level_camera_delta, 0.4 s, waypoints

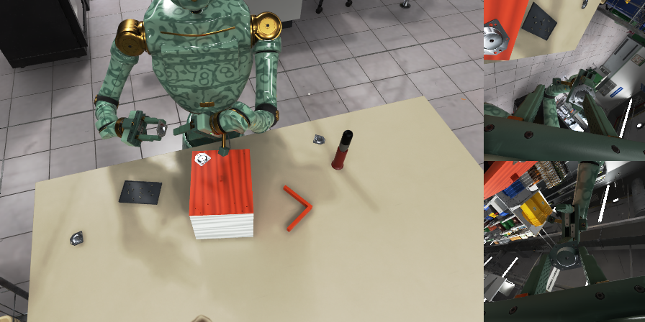R -277 889 755, 91 -28 -30, 22 -29 93, 46. L -195 897 742, -85 51 14, -53 -78 -34, 62. Base. Camera 1219, -1 82 58, 100 2 0

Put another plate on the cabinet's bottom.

R520420500459507548490 L590500490491492477500 B500499500
